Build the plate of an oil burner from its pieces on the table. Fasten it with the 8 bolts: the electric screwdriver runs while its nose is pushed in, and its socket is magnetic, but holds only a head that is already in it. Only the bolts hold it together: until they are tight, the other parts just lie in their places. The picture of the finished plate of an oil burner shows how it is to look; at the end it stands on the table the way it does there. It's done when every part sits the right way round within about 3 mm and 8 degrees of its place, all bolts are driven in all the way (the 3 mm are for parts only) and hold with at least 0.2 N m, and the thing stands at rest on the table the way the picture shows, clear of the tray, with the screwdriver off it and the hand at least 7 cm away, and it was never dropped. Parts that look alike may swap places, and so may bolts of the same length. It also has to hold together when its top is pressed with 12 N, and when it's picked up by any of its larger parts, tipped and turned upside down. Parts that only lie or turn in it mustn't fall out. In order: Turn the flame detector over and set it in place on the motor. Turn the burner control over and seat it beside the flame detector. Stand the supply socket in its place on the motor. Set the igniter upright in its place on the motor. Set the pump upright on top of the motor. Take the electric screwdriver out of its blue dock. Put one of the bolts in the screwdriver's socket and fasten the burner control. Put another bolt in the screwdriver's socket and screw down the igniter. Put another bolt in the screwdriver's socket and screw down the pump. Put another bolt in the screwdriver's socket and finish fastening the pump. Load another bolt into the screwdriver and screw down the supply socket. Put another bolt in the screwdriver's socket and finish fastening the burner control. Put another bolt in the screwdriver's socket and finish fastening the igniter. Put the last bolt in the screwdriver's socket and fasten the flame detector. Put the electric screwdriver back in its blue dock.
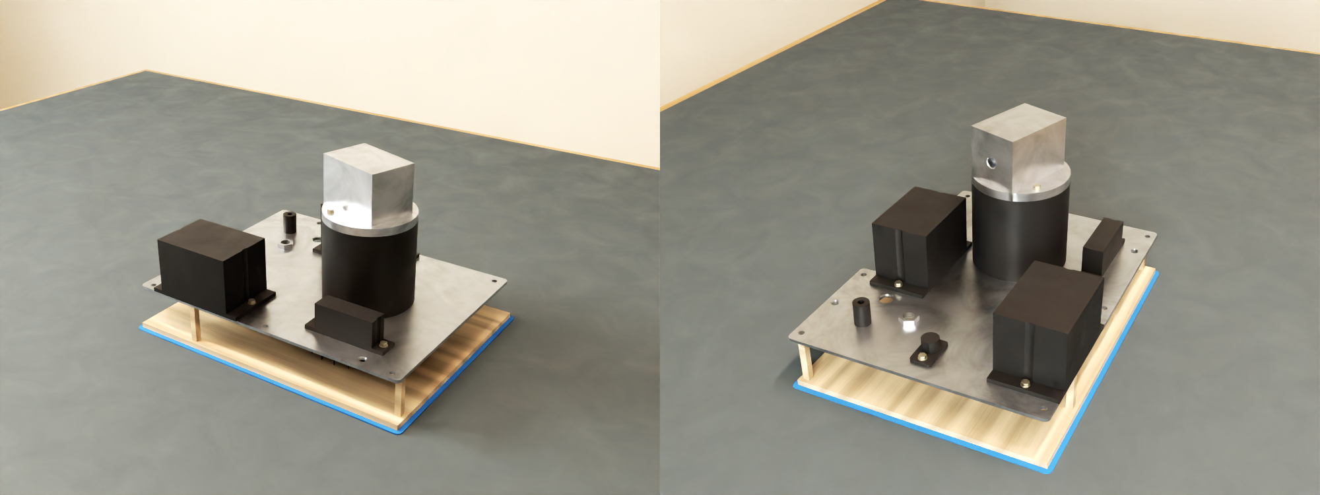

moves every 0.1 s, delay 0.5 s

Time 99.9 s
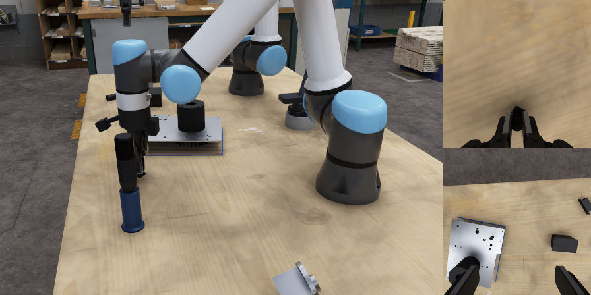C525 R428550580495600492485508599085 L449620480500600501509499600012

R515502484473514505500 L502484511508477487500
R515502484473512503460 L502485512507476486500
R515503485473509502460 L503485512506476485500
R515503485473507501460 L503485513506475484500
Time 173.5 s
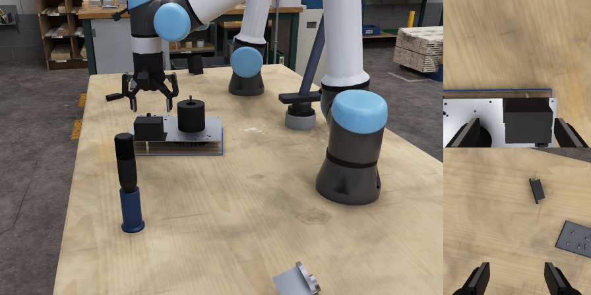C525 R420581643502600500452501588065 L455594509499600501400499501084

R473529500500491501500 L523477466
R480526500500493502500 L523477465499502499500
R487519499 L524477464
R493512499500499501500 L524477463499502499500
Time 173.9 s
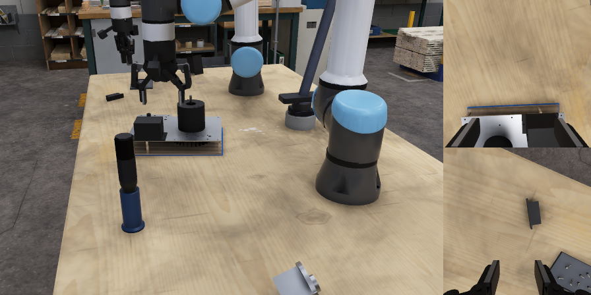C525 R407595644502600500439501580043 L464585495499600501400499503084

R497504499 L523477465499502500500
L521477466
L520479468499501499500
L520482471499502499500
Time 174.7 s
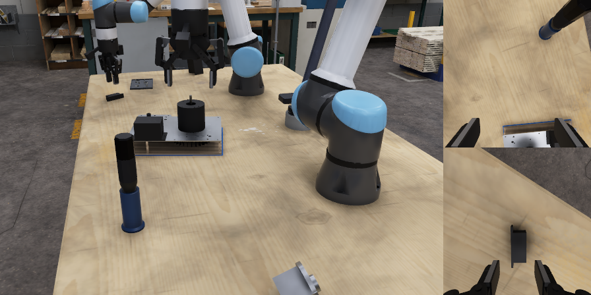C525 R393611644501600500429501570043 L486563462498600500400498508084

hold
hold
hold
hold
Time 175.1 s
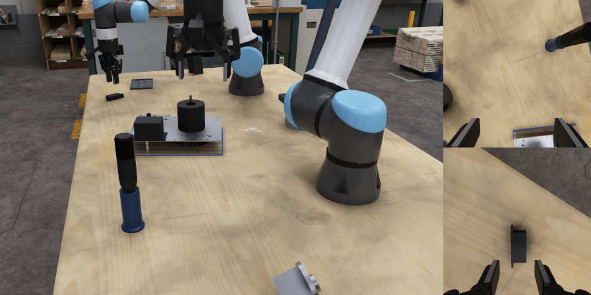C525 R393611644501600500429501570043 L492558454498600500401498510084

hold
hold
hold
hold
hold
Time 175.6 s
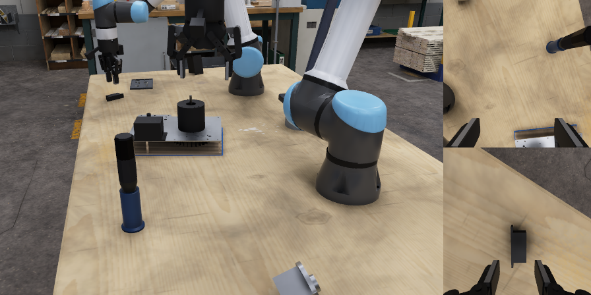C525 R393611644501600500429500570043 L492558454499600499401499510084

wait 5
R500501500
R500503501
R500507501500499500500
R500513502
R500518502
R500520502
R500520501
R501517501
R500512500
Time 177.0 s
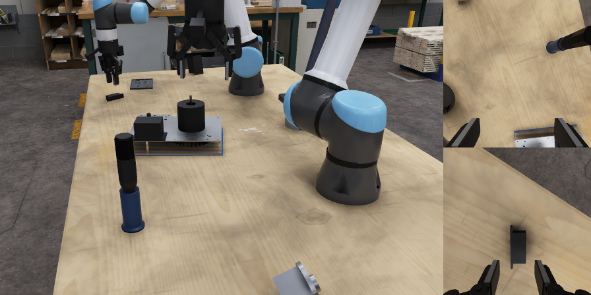C525 R393612644501600500429500570043 L492558454499600499401499510084

R500507500
R501504500
R500501500
hold
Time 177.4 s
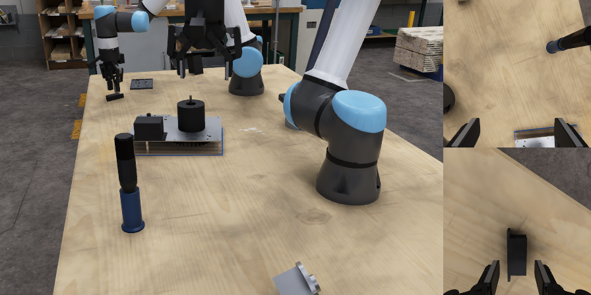C525 R393622645501600500428501570043 L492558454499600499401499510084

hold
R500500500
hold
hold
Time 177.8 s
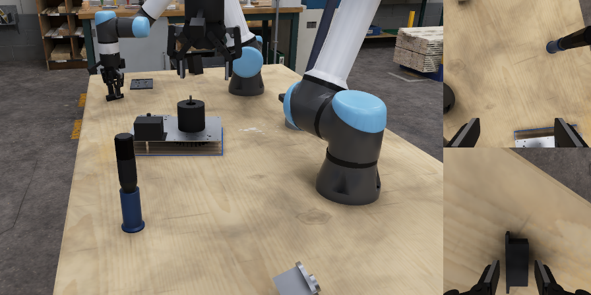C525 R393625645501600500428501570043 L492558454499600499401499510084

hold
hold
R500500500500500500460
R500500500500500500460
R500500500500500500464
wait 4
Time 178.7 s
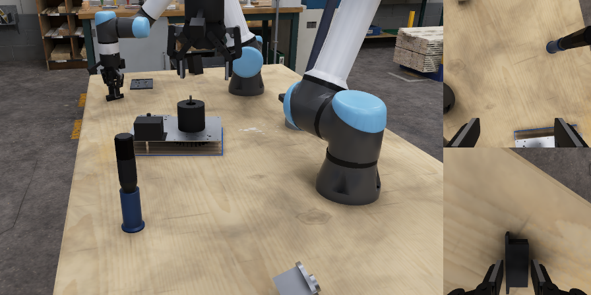C525 R393624645501600500428500570025 L492558454499600499401499510084

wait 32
R500500500 L499500501500501500500
R500497500 L498500503501504500500
R500492499 L497500507502509501500
R501485497501498501500 L494500512503516503500
R504481493501495502500 L491500518503522504500
R508478485501490505500 L490499522504527504500
R512477477501484507500 L489498525505531506500
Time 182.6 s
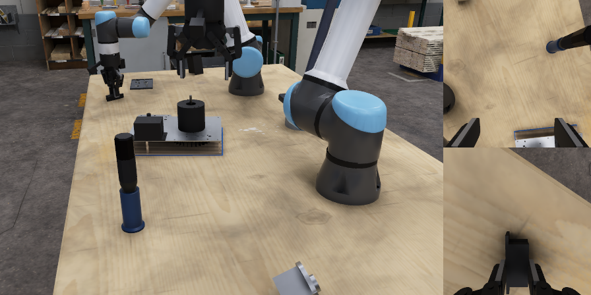C525 R393625645501600500428500570025 L492558454499600499401499511084

R517477471502479510500 L488498525505532507500
R520478466502476512500 L487499525505531507500
R521477464503475512500 L488498525505531507500
R522476464503475512500 L488497525504532508487
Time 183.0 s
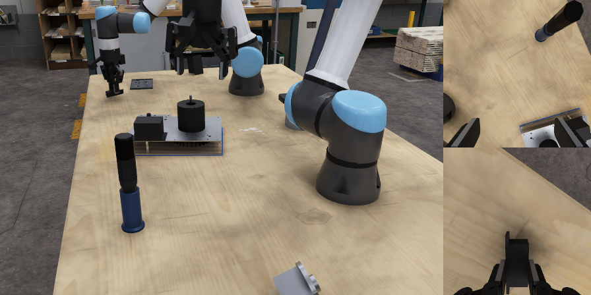C525 R394618643498600501425498566025 L489558461496600504408494538084

R523477464503475513500 L487497526504532509500
R524479466503475513500 L486498525504531510500
R525478465504475513500 L485499526504531511500
R526478464504476513500 L486499526504531511500
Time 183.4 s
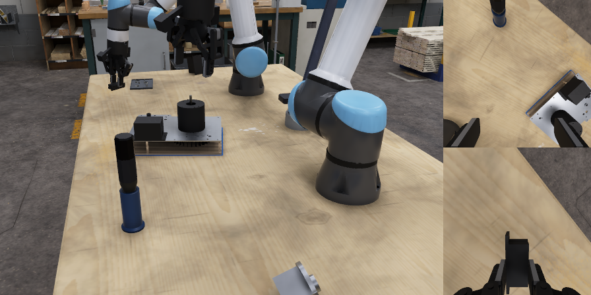C525 R401609631484599501411485542025 L484557470491599512432485572084

R526478463504476513500 L487499525504530511500
R526478462503476513500 L487498525503530512500
R524477461503476514500 L488497526503530513500
R522477462504477515500 L488497526504530513500
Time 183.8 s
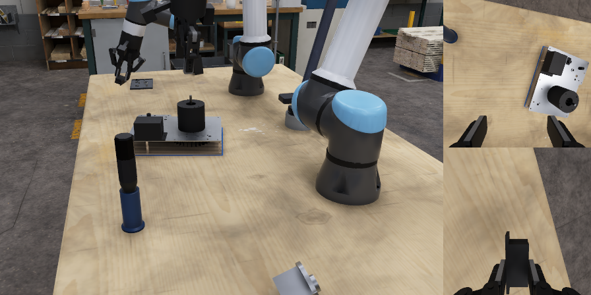C525 R412598614463593496407463500025 L478556483487596524482474595071

R522477464504478515500 L487498525504530514500
R521478465504478515500 L487499525503529514500
R522479464503479515500 L487498524503528515500
R523480462503480516500 L487498524504528516500
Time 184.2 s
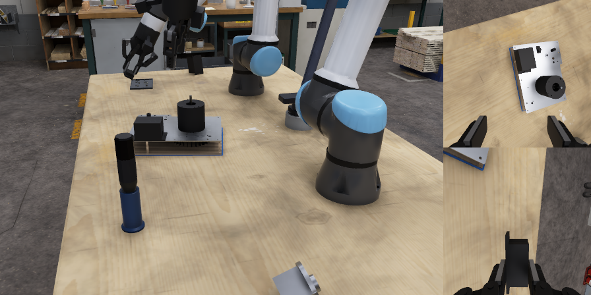C525 R424588597449585486422447466025 L472556494485593534531472591071

R525481462503480516500 L487498524504528516500
R526481464503481516500 L487499524503527516500
R523482467502482515500 L488499525504527517500
R519484472502485513500 L488498525504527518500
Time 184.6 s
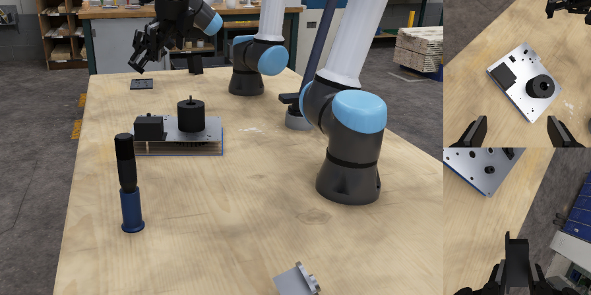C525 R433578581437573472453436440025 L466555506485588544573480566071

R513489480501490509500 L488498525504526519500
R508493488500494506500 L489499525504526519500
R504497495 L488499526504526519500
L487497525505524519500
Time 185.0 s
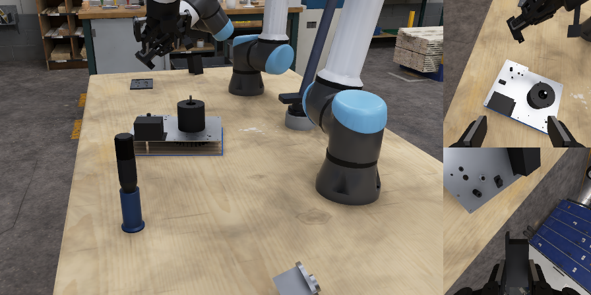C525 R444569565432559456488432427025 L461554516485583554596498528071

L488499524505522519500
L490501523504519517500
L492503521503515513500
L495504517503510508500
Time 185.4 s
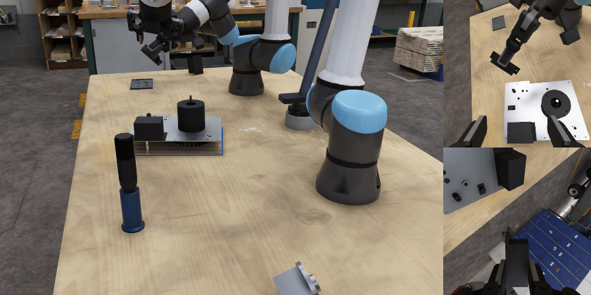C525 R450564557432551448507433426025 L456554528488576564596525488071

L497505511502504504500
L498505506
hold
hold
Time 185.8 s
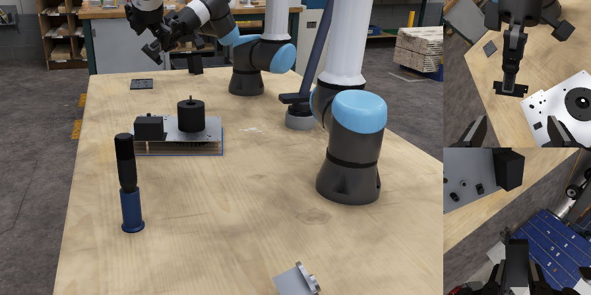C525 R450564558432551448507433426025 L451553538490570571578550462071

hold
hold
hold
hold
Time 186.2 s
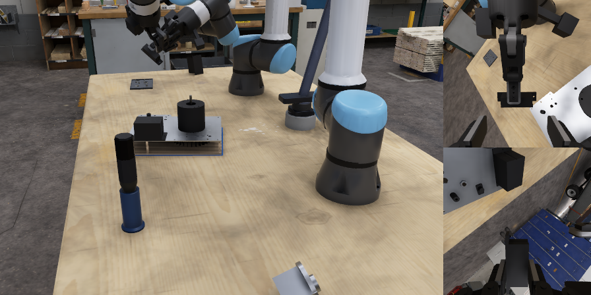C525 R450564558432551448507433426025 L450555543491568573572555458071

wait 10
L500502502
L499504505
L498508509501501499500
L498512512501501498500
L498514514
L499513515
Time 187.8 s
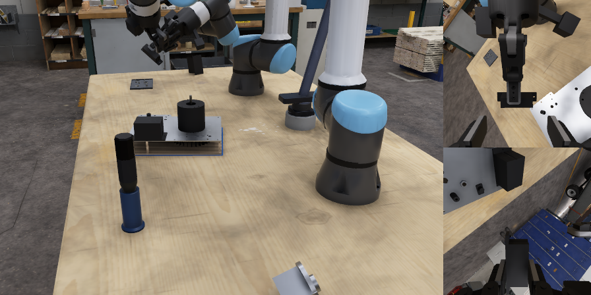C525 R450564558432551448507433426025 L450556543491568573573555458071

L499511513501500500500
L499509509
L500506506
L500504504500500500460
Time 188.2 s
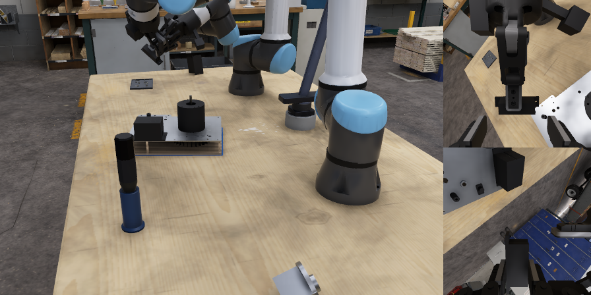C525 R450564557432551448507433426025 L449560548493567574573553458071

L500502502500500500460
L500500501500500500460
L500500500500499500490
L500500500500500500490
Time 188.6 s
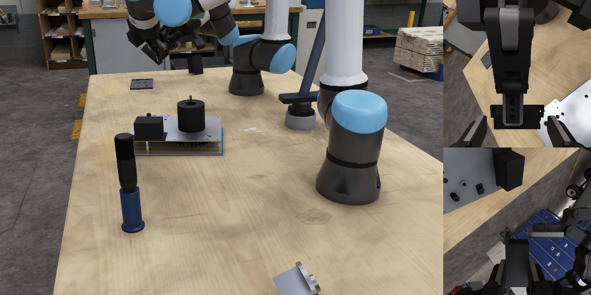C525 R450564557432551448507433426025 L449564552493567574573554458071

L500500500500500500490
hold
hold
hold
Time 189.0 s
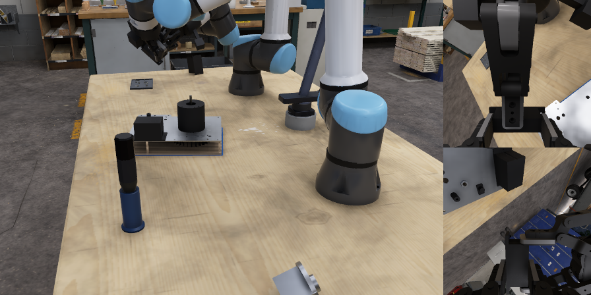C525 R450564558432551448507433426025 L449565553493567574573554458054

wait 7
R500500499500500500515
R500500499500500500511
hold
hold
hold
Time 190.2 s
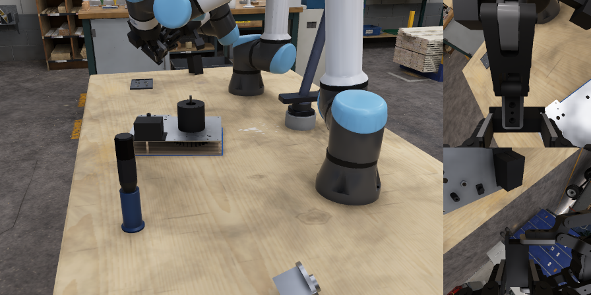C525 R450564558432551448507433426025 L449565553493567574573554458054

L500500500
hold
hold
hold
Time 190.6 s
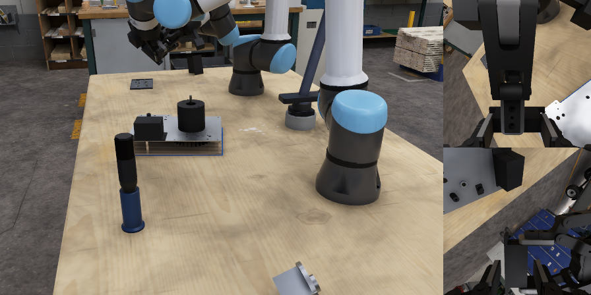C525 R450564557432551448507433426040 L449565553493567574573554458054

hold
hold
hold
hold
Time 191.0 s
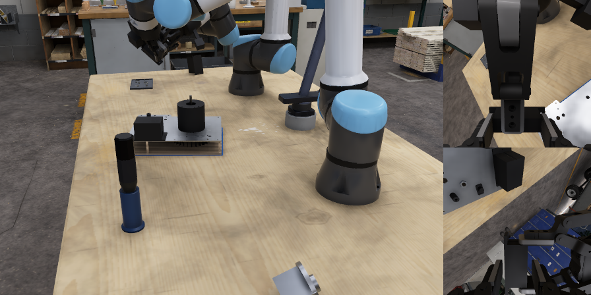C525 R450564557432551448507433426036 L449565553493567574573554458054

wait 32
R501499501
R503497503
R507493506
R513490510
R515488517500501499500 L500498497
R513489524501504496500 L501494493
R508492532502509491500 L506492488497498498500
R501495540503514486500 L513491483493496494500
R496498545503518483500 L519493479489493491500
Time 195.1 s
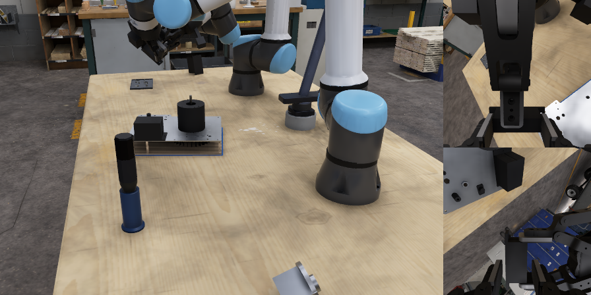C525 R452562559432551448507433426036 L449565553493567574573554458054

R492499548503521480500 L525497476484490487500
R491500550503523479500 L529500475479487485500
R491501551502524479500 L531500476476484485500
R491501550502524479500 L531499477475483487500
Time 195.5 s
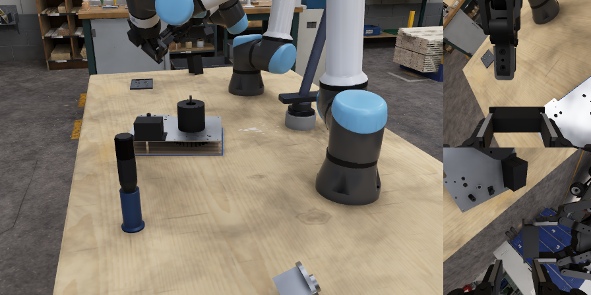C525 R457558571432558455494434425036 L450562549493569572575551459054

R491500551501525479500 L531500477474482490500
R492500550500525480500 L529504479476483493500
R491501549500526480500 L526511481479484495500
R490502549499527479500 L522522485483487497500
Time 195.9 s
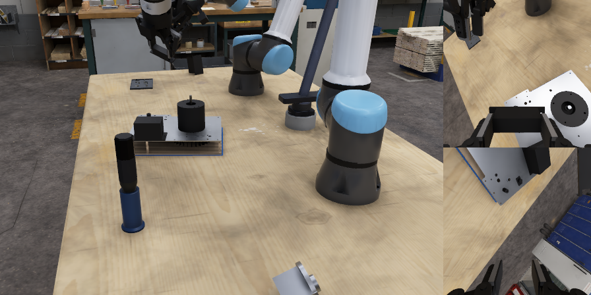C525 R453558592441577476454444432036 L461561539497585553590526464054

R490503549499527479500 L515533491488492498500
R490502546499525481500 L510541494492495499500
R489500542498524483500 L508545494495497500500
R491499533498520486500 L508545494497498501500
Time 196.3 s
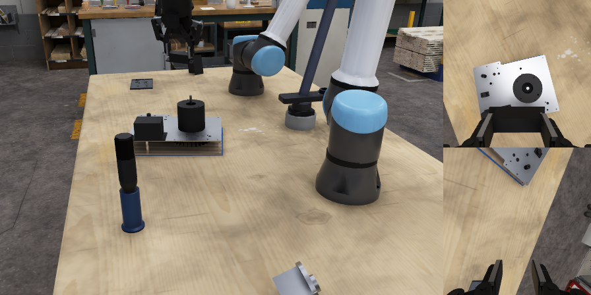C525 R450559614461592494418463456036 L474562529499598521599504485054

R494498523499513490500 L508546496498498501500
R497498513500507494500 L507545497498498501500
R498499506501503497500 L504542496498498501500
L502536497
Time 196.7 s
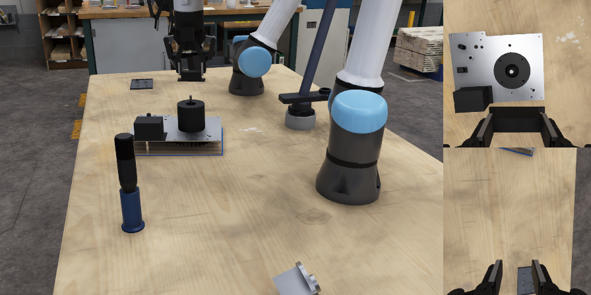C525 R446559634488599501401488492036 L480578525500600505600500496054

L501528499499499501500
L500520500
L500513501
L500507501
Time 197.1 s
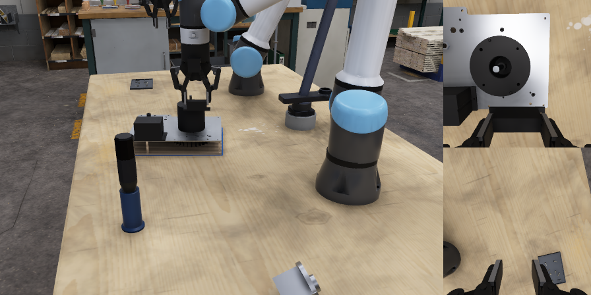C525 R445559643500600500400500510036 L483597523500600501600500499054

L500503500
hold
hold
hold
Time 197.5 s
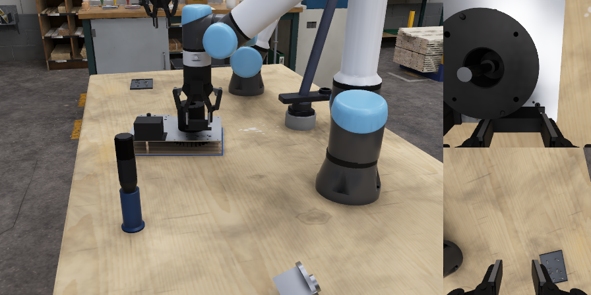C525 R444559643501600501401501510036 L483609523499600500600501501054

hold
hold
hold
hold
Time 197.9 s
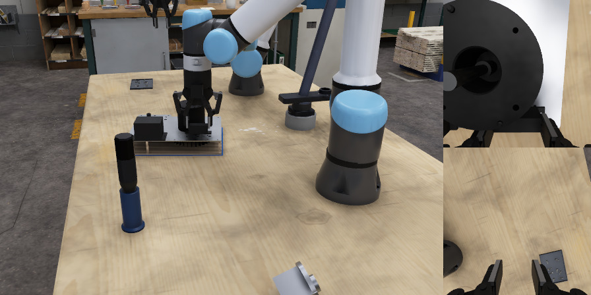C525 R444559643501600501401501510036 L483610523499600500600501501054

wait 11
L500501500
L500502500
L500503500500500499500
L500504500
L500505500
L500505500
L500504500
L500503500
L500503500
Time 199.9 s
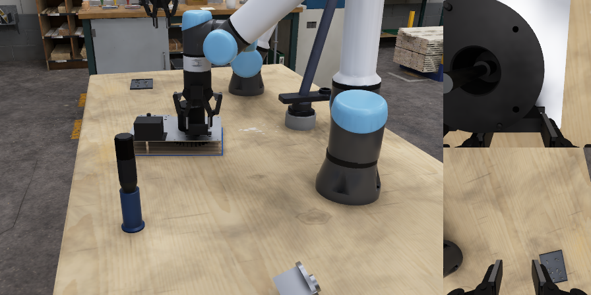C525 R444559643501600501401501510036 L483611523499600500600501501054

hold
hold
hold
hold
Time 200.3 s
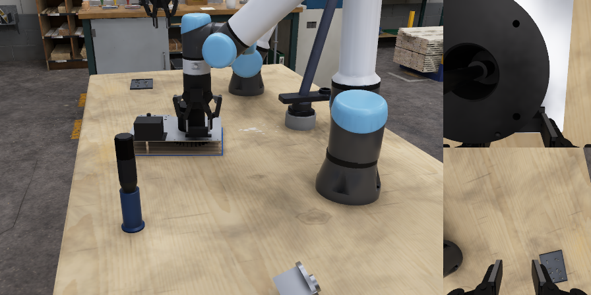C525 R444559643501600501401501510036 L483613523500600500600500501054

hold
hold
L500501500
L500500500500500501514
L500500500500500500510
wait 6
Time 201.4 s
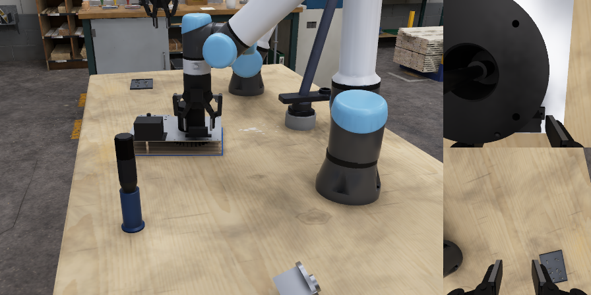C525 R444559643501600501401501510036 L483613523500600500600500501063

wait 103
R501501502500502500500 L500499500
R502503506500505500500 L500495500
R504506513500510500529 L500488500
R506509523500516500500 L500481500
R508512532500521501500 L500476496500498500500
R509515540500526501500 L500472488500497500500
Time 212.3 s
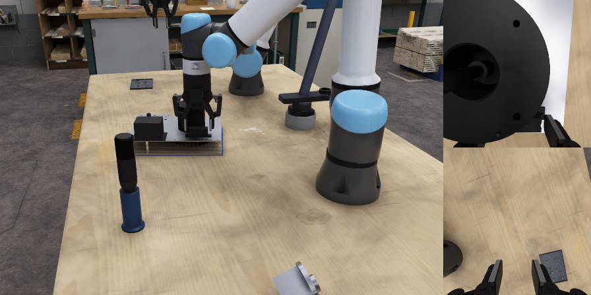C525 R444559643501600501401501510036 L483613523500600500600500501064

R510517543500529501500 L501471478500495500500
R510518544500530500500 L503472469500492499500
R510518542501529500500 L505473462499491499500
R511520542501529501500 L505474458499490500500
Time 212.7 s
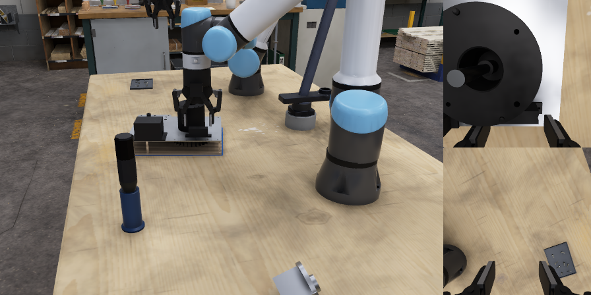C525 R446562651501600500404501529064 L483606523500600500600500501064

R512520542501529501500 L505475457499490500500
R512520542501529500500 L506475456499490499500
R511518540501529501500 L506476458499489499500
R511518542501530501500 L505476458499489499500
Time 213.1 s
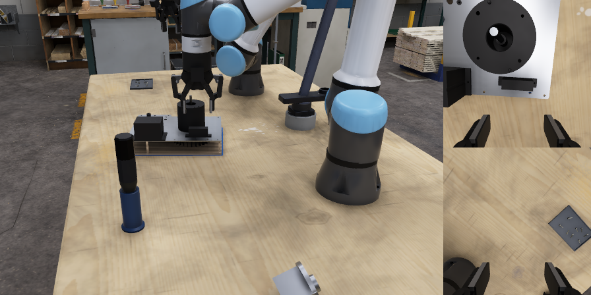C525 R451570669500600499426500567065 L484594512499600501599500511064

R510517543501529501500 L504475459499490499500
R509518545501530500500 L505473459499490499500
R509518544501530500500 L505472459499489499500
R511518543501530501500 L503472459499489500500
